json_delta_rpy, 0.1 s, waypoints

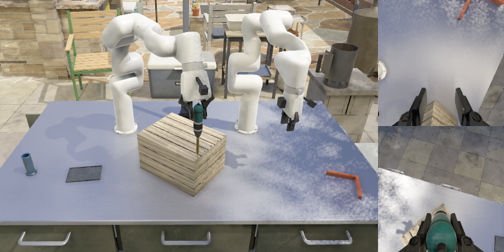R 561 45 388, 41 12 -90, 29 -96 1, 34. L 401 431 249, 0 0 -100, 98 17 0, 50. Camera 1581 5 976, -85 1 -53, 1 100 0

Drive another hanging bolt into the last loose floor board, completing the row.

{"right": {"position": {"x": -0.4, "y": 0.4, "z": 2.9}, "rotation": {"roll": -0.1, "pitch": -0.1, "yaw": 0.0}, "grip": 0.00}, "left": {"position": {"x": 0.0, "y": -0.4, "z": 0.6}, "rotation": {"roll": 0.3, "pitch": 0.1, "yaw": 0.8}}}
